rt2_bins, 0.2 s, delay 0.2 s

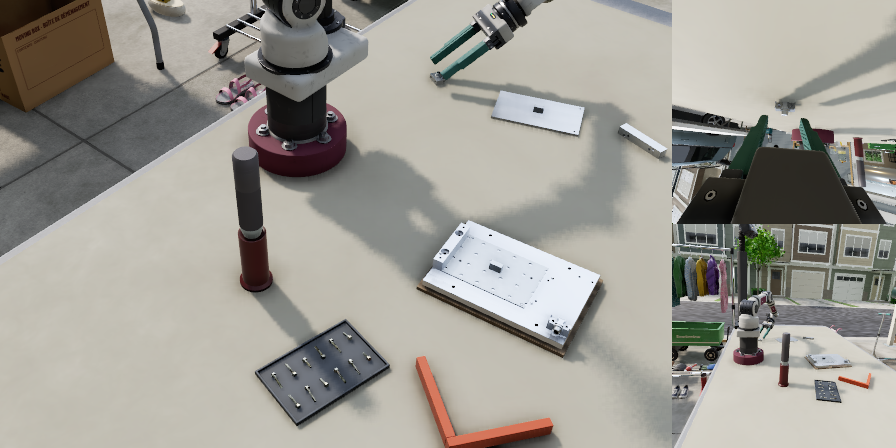R 75 339 35, -47 -66 -59, 82 -58 0, 46. Camera 716 -785 821, -45 57 -69, 77 63 1

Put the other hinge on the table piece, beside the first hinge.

0 128 128 128 128 128 129 107
